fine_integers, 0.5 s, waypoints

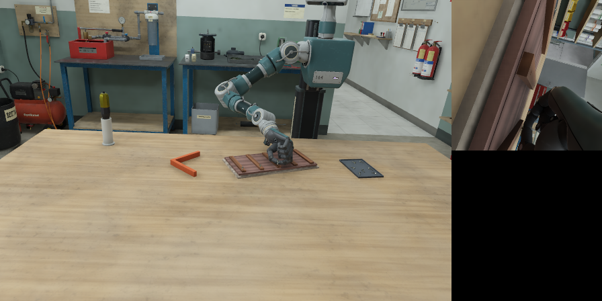R 601 -268 29, 83 -32 -46, 36 93 0, 0, tips 17 40 106, 19 53 108, 7 43 72, -10 40 64, -21 40 58. Base. Camera 1693 -481 527, -92 2 -38, 1 100 4
60143,-26794,2874,3775,20249,-2308,0,1738,3988,10607,1899,5253,10787,652,4310,7176,-962,4018,6385,-2150,3963,5771,0,0,0

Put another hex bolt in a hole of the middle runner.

60038,-26775,2707,3774,20252,-2313,37,1796,4077,10529,1881,5182,10708,648,4319,7198,-966,4015,6393,-2137,3964,5778,-2,-6,0
